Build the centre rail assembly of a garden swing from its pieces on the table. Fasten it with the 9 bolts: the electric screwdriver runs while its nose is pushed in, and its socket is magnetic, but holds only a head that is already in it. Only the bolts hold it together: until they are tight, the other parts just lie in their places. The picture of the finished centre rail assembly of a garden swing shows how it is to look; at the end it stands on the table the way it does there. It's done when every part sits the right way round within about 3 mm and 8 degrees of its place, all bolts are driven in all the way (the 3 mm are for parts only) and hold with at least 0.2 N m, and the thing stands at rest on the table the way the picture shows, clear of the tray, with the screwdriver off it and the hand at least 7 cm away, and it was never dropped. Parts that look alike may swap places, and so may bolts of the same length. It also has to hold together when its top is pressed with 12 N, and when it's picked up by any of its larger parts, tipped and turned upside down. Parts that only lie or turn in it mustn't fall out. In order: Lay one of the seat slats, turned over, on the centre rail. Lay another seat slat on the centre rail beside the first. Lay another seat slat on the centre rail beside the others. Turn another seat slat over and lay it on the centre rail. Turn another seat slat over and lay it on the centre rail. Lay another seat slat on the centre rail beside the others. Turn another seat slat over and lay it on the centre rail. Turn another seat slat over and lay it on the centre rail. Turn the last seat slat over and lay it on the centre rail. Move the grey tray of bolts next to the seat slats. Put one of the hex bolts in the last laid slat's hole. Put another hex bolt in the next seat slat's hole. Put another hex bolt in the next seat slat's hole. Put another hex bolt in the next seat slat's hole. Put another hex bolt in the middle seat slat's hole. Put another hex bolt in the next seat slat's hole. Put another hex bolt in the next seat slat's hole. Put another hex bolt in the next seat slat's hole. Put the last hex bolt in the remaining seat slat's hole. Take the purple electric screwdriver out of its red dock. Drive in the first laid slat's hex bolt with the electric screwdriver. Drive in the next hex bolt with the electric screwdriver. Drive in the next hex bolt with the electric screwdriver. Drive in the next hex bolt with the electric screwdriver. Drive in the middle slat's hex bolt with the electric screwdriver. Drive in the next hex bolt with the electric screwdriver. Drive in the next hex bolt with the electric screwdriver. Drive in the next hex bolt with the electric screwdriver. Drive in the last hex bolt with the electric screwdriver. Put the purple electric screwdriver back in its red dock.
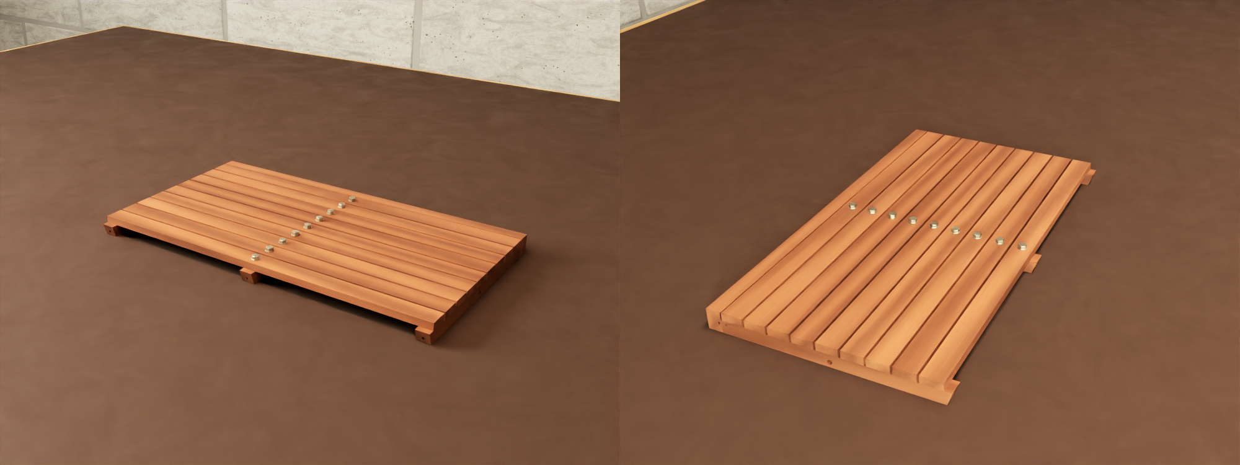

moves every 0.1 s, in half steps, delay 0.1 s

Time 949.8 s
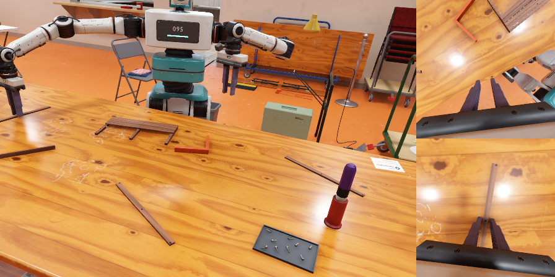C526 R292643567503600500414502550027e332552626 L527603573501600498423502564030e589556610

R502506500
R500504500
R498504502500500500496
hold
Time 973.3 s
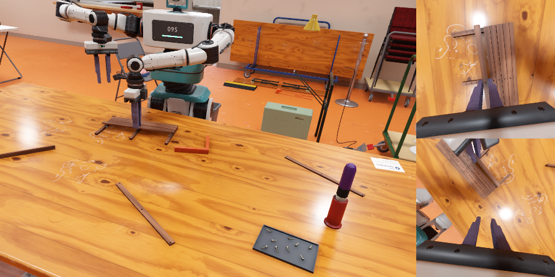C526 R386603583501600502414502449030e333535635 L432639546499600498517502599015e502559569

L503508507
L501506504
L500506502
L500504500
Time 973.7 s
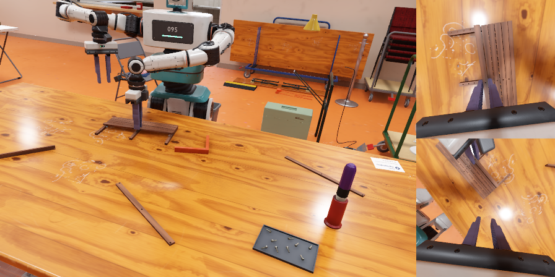C526 R386603583501600502414502449030e333535635 L433640547499600498516502599015e503560569

L500502500
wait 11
L500500500500500500515
L500500500500500500506
hold
hold
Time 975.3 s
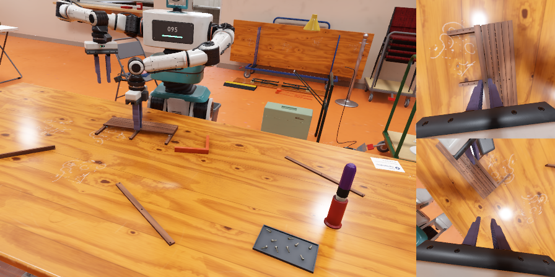C526 R386603583501600502414502449030e333535635 L433641547499600498516502599015e503561569

hold
hold
L500500500500500500510
L500490498
L500472498500500500523
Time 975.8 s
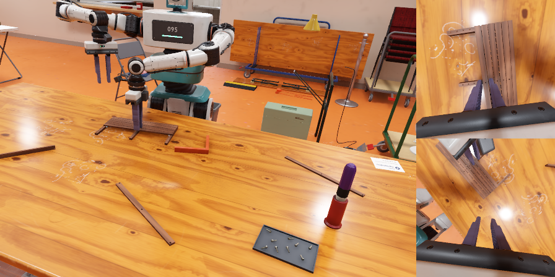C526 R386603583501600502414502449030e333535635 L433641547499600498516502599021e503561569

L500462498
L500464500
L500476500
hold
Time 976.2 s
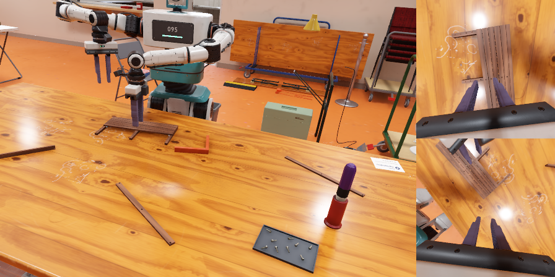C526 R386603583501600502414502449030e333535635 L433634547499600498516502599044e504557568

hold
L500500500
hold
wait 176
L506494501500498500500
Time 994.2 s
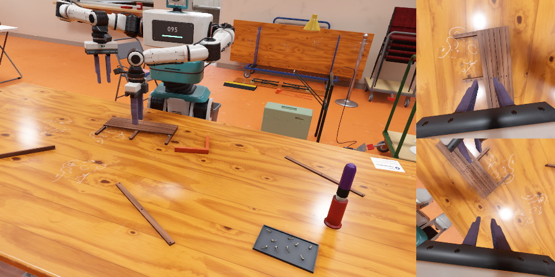C526 R386603583501600502414502449030e333535635 L433633547499600498516502599044e504556568

L522482504500494500500
L541472509500488500500
L560466515500480500500
L576466518500476500500
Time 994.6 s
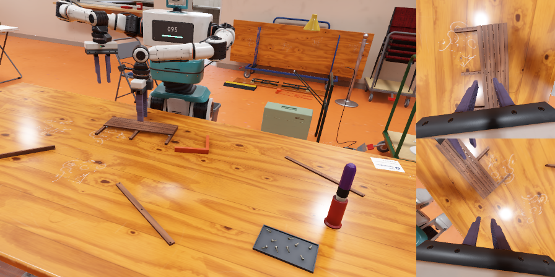C526 R386603583501600502414502449030e332535635 L439628548499600498509503600044e510555567

L592468519500472500500e595474497
Re500496500 L598468518502470498500
R500500500 L600468521502468498500e596480510
L599470523502468498500
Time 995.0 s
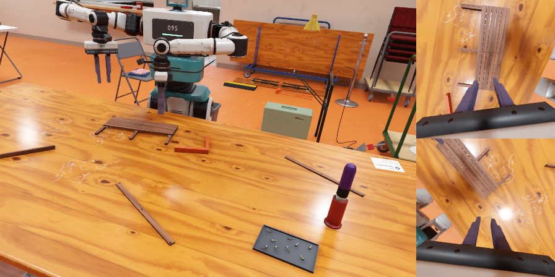C526 R387603583501600502414502449030e332534635 L459621553499600497487503599044e531550566

L598464522502468498500
L598468522502468498500
L598466520502470498500
L600466519502470498500
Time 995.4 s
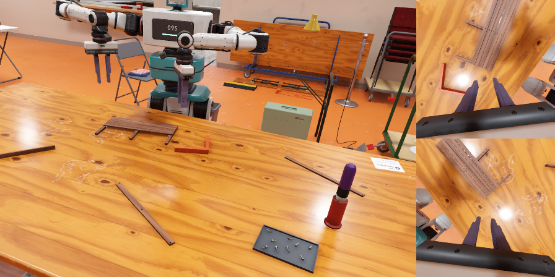C526 R386603583501600502414502449030e332534635 L481613558500600497463503593044e552546572

L600466519500468498500
L594468518500470498500
L582474517502474498500
L567480514502480498500
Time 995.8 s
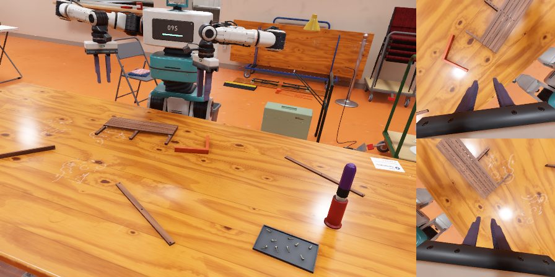C526 R386603583501600502414502449030e332534635 L500607561500600497445503584044e572544584

L543486509502486498500
L525492505500492498500
hold
hold
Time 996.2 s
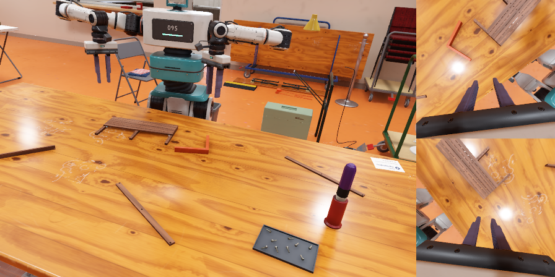C526 R386603583501600502414502449030e332533635 L510603564501600497436503577044e580543591

hold
hold
hold
hold
R502500498 L502500502500498500500 B500500504
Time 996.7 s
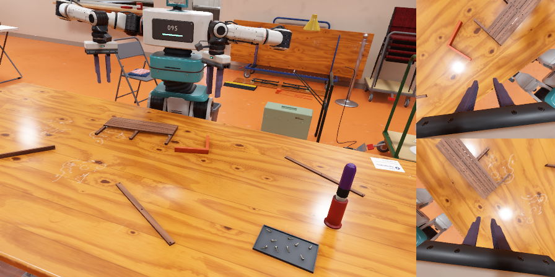C526 R386603583501600502414502449030e332533635 L510604564501600498436503577044e580543591

R508500493500496500500 L509500504500496500500 B500500515
R518500483500494500500 L523500509500494500500 B500500529
R530500476500490500500 L535500518500492502500 B500500543
R534500474500488500500 L538500522500490502500 B500500554
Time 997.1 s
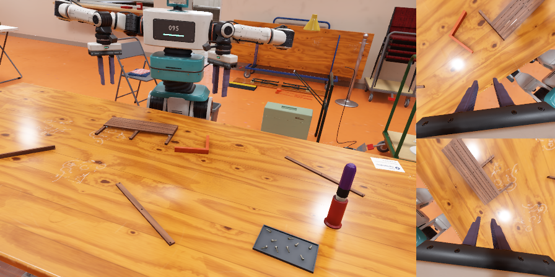C526 R395603576501600503419502441030e335533626 L520603569502600498429503570044e585544599

R534498476500490500500 L534500521502490500500 B500500562
R530500482500492500500 L527500520502490500500 B500500568
R523500488500494500500 L519500516500492500500 B500500571
R516500493498496500500 L514500513 B500500570
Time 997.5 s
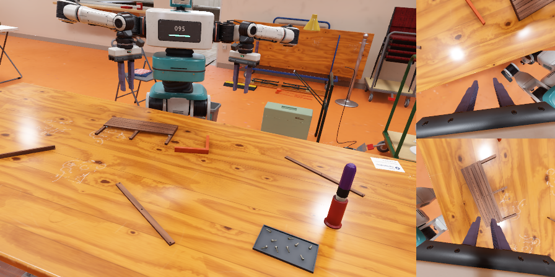C526 R422603560500600503438502421030e351532596 L544603587501600498412502548044e599545632

R505500497 L505500505 B500500566
R494500501 L495500495 B500500559
R483500505500504500500 L489500485502504498500 B500500550
R474500505500508500500 L484500478500508498500 B500500538
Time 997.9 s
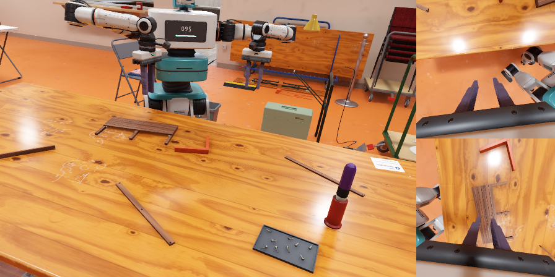C526 R444603554499600503456502410030e369532573 L558603604502600498404502529044e603545662

R466500505500510498500 L481500474500508500500 B500500524
R458500508500510498500 L476500466500510500500e492490458 B500500510
R455500509500510500500e462510527 L475500464500512500500
R463500509500508500500 L480496469500508500500
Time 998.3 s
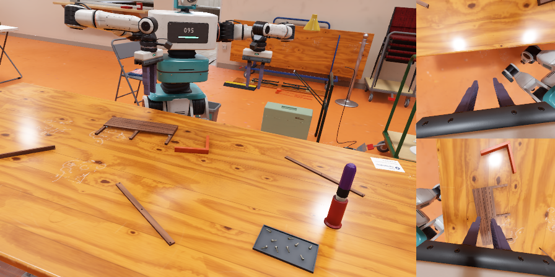C526 R442603554500600503455502411030e370534570 L557604604502600499405502531044e602544665

R480498506500506500500 L488498481500506500500
R491502502 L495502493
R498500500
L500500500
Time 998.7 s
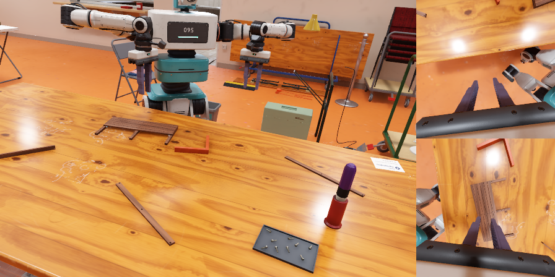C526 R438603555500600503451502413030e365534573 L555603600502600499406502534044e601542659

R500500500 L498500500
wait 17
R498500500
R484504489500510502500
R466508475497522504500
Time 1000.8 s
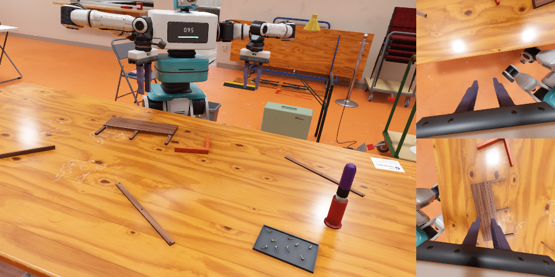C526 R438603555500600503450502413030e365535573 L555603600502600499406502534044e601542659

R452514464494530507500
R441516457494536509500
R434516452492540507500
R431516449491542506500
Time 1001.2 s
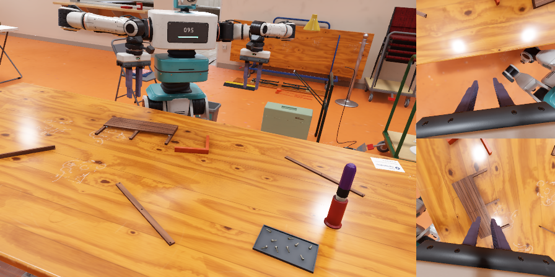C526 R426606546495600500430496428030e361537576 L555603600502600499406502534044e601542659

R429516450490542508500
R429518450490542508500
R431518451490542508500e487504514
R433518451488542508500
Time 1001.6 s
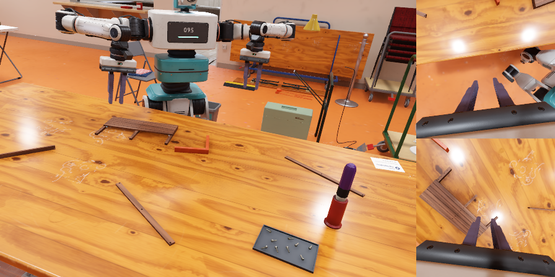C526 R410610535489599495411488455030e356540580 L555603600502600499406502534044e601542659

R433518449487542505500
R429518448487542505500
R427518448485540505500
R431520449485540505500
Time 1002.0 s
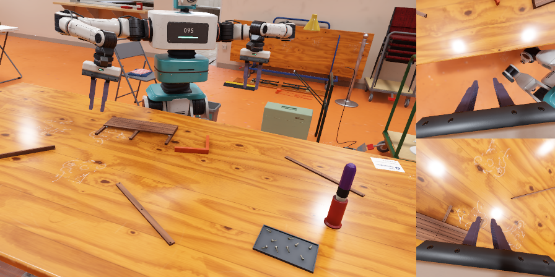C526 R394614524483598491402482488030e354542583 L555603600502600499406502534044e601542659

R431518449483542505500
R433518449483540505500
R433518449483540503500e503500496
R433520449481540502500
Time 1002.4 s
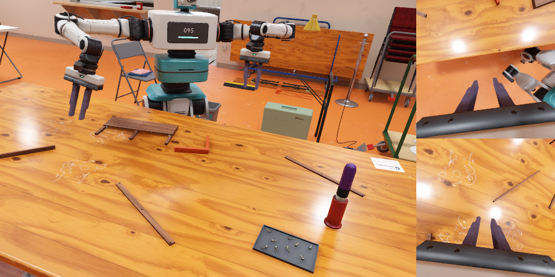C526 R379618513476596486404479521030e353544583 L555603600502600499406502534044e601542659

R433518449481540504500
R435518450481538502500
R435514448479538502500
R433514449477538501500
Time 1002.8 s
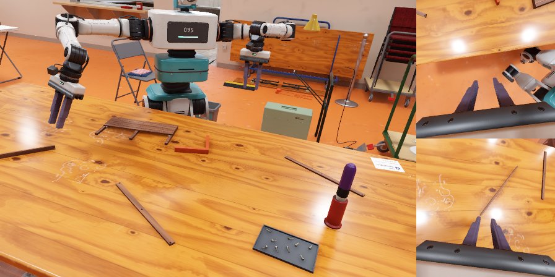C526 R364622502470593481416483552030e355545581 L555603600502600499406502534044e601542659

R433514449477538501500
R435514450478538499500
R440514453478534499500e521504480
R449512461482528500500
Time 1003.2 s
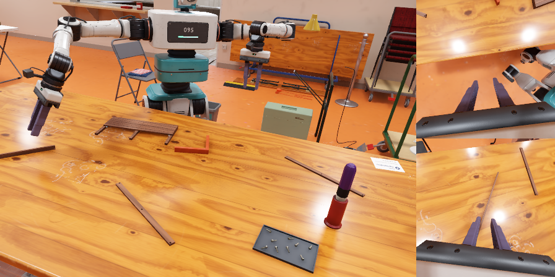C526 R349626491463590476436494576030e359547577 L555603600502600499406502534044e601542659

R465508472485520501500
R477506483490512500500
R490502490
hold
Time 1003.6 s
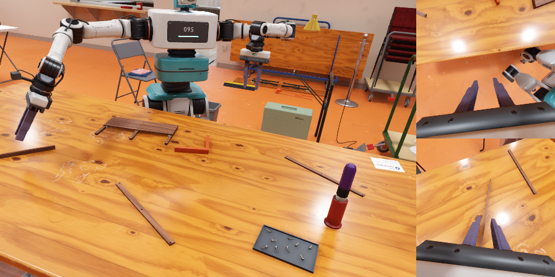C526 R342627486460588473447501585030e362548574 L555603600502600499406502534044e601541659

R500500500
hold
hold
hold
hold
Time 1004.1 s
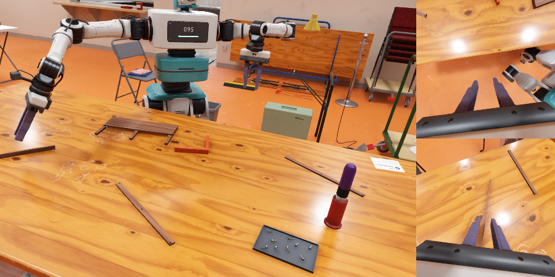C526 R342627486460587473447501584030e362548574 L555603600502600499406502534044e601541659

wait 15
R500502498
R501524496500502500500
R503550495
R504560493
R502552492
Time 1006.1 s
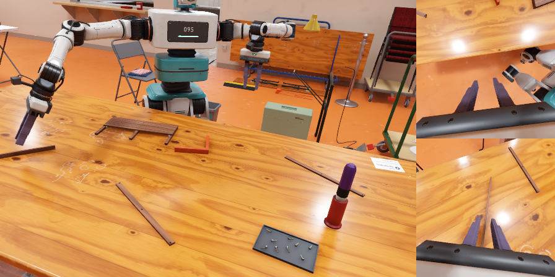C526 R342633485460588474447501585030e364551572 L555603600502600499406502534044e601541659

R503536495
R500522498
R500514500
R500508500
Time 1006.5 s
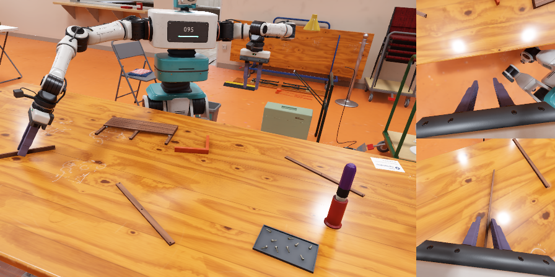C526 R342642484459588474447501585030e368555570 L555603600502600499406502534044e601541659

R502506500
hold
hold
hold
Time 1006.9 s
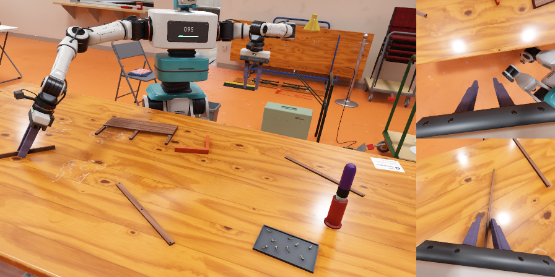C526 R342643484459587473447502585030e368556570 L555603600502600499406502534044e601541659

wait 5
R500502500
R500500500500500500470
hold
hold
hold
hold
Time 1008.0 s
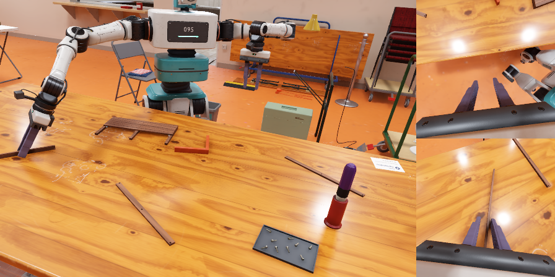C526 R342643484459587473447501585030e368556570 L555603600502600499406502534044e601541659

hold
hold
hold
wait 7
R502494502
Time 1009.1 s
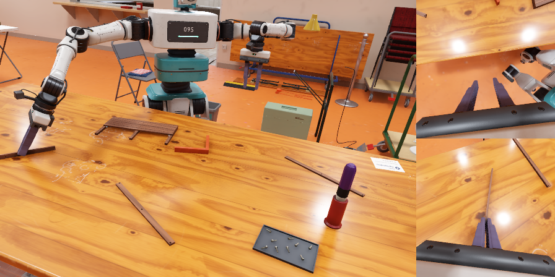C526 R342643484459587473447502585005e368556570 L555603600502600499406502534044e601541659

R504480503
R508470510
R518470520
R530476535
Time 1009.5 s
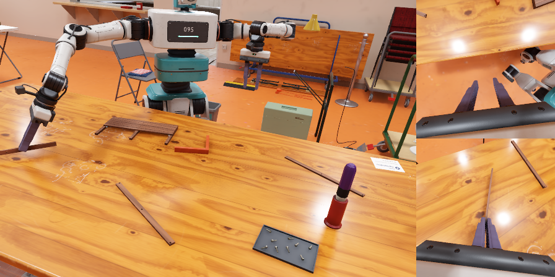C526 R344638485459587473447502585005e366553571 L555603600502600499406502534044e601541659

R541488549
R549498559
R551502562
R549504561
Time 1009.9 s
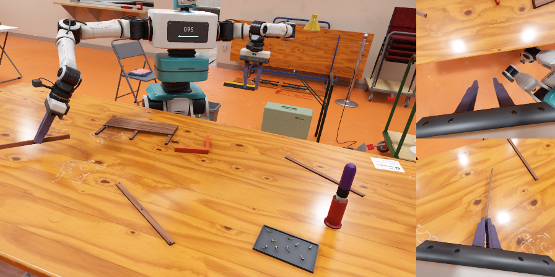C526 R353635497459587472447502585005e358550578 L555603600502600499406502534044e601541659

R547506561
R538510551
R526516534e497496504
R516522520 Le500504500
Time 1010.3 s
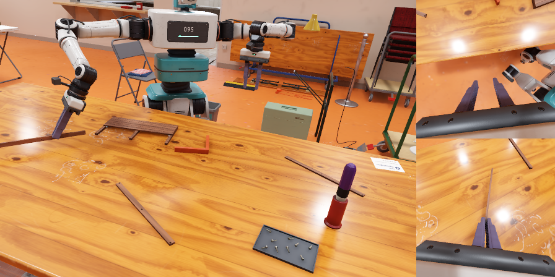C526 R362637509459587473447502585005e353550583 L555603600502600499406502534044e601541659

R510524510e505502495
R505522507 Le500504500
R505516503e505498495
R504510503500500500525 Le500504500
